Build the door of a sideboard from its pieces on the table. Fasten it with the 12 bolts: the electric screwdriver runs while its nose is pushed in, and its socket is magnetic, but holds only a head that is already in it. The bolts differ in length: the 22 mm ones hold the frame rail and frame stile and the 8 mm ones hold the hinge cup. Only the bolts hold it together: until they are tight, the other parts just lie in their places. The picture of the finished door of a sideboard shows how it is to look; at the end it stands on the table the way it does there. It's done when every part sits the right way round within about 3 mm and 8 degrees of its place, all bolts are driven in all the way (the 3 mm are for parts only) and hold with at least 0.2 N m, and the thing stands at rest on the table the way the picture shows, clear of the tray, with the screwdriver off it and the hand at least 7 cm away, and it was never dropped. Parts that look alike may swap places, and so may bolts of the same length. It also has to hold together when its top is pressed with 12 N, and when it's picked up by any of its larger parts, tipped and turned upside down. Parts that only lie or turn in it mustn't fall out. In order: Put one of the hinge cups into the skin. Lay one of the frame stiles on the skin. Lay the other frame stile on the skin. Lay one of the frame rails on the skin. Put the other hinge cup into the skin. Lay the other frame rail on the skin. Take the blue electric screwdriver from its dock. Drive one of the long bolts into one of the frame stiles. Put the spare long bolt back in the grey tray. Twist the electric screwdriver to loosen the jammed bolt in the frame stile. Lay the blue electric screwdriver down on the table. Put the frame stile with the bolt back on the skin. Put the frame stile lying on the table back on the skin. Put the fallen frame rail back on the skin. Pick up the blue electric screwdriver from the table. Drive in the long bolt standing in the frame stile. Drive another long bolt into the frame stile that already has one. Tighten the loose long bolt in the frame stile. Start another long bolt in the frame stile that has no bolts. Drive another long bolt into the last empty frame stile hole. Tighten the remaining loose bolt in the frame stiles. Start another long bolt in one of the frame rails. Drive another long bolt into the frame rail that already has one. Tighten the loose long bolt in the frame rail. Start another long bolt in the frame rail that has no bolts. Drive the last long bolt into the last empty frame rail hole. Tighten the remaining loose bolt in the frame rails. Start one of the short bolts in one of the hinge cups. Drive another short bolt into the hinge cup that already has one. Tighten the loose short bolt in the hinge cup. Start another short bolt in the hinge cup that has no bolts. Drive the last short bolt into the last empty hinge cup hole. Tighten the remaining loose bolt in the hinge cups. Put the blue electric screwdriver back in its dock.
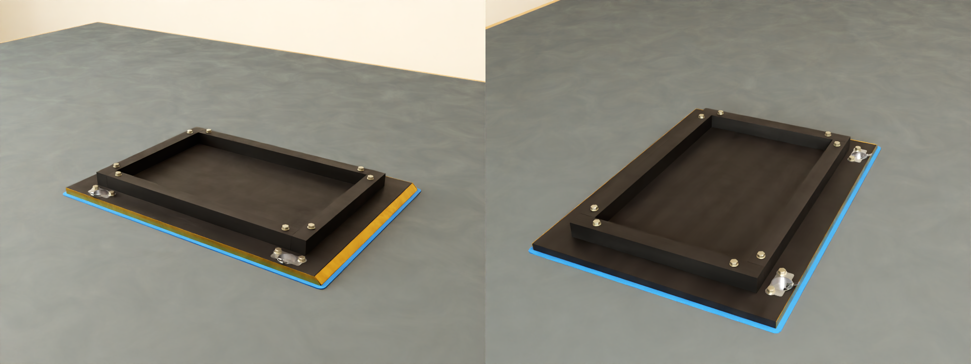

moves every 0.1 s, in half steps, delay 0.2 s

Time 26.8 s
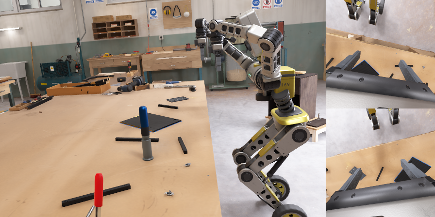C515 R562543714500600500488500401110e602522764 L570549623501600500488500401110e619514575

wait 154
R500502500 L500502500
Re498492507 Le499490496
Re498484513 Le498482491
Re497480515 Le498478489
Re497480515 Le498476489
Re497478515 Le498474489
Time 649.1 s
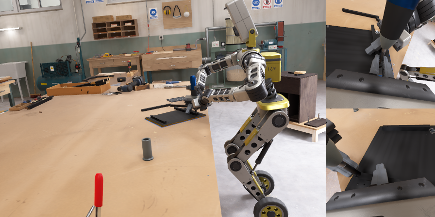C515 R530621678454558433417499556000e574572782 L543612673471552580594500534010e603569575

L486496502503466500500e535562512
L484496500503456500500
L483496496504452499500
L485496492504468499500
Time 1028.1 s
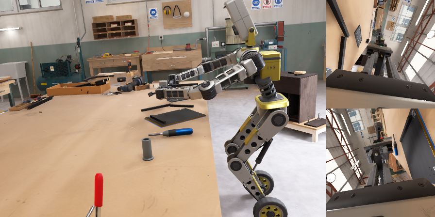C515 R509582715486500401500600500014e582568797 L502582718518500598500400500033e556576630

L500500497500500500468
hold
L500500500
hold
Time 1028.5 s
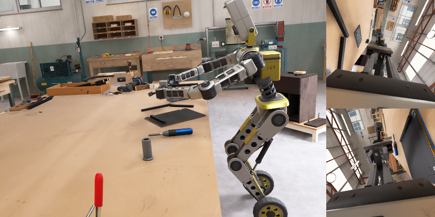C515 R509582715486500401500600500014e582568797 L502582718518500598500400500018e556576630

R500500500
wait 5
R500500500500500500514
R500500500500500500512
hold
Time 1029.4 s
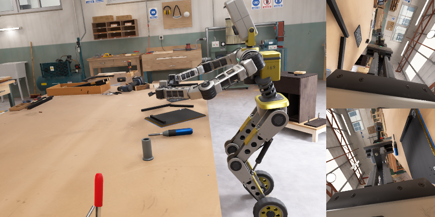C515 R509582715486500401500600500014e582568797 L502582718518500598500400500014e556576630

hold
hold
R500500506
R499500511500502500500
R499498517
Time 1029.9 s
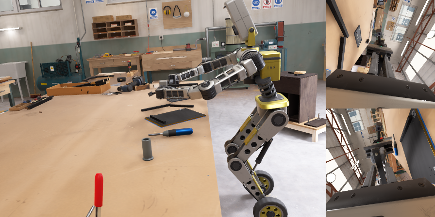C515 R509582715486500401500600500026e582568797 L502582718518500598500400500014e556576630

R497498518500504500490
R492500518
R486500515
R482500510
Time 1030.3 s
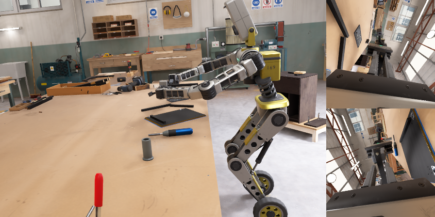C515 R508582718485500401500600500015e583568799 L502582718518500598500400500014e556576630

R483500504
R486500502
R491500502
R496500501
